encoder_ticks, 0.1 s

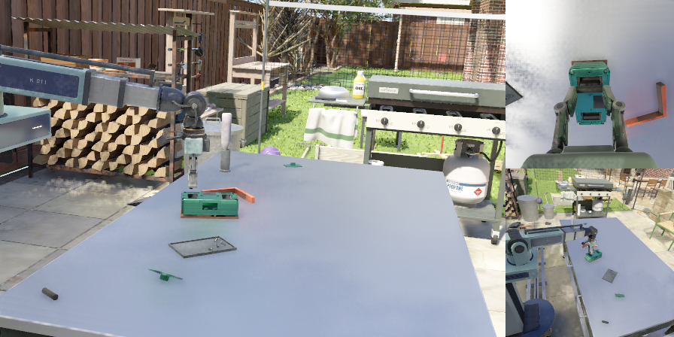R joints -17 83 76 76 0 -83 -1, 628 182 104, 1 0 -100, -32 95 0, 43. Torso joints 675. Base. Camera 1148 -1490 555, -19 95 -23, 98 21 5
1849,2993,76,76,2043,1098,2036,43,675,0,0,2048

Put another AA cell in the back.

1849,2985,76,76,2043,1105,2037,38,675,0,0,2048
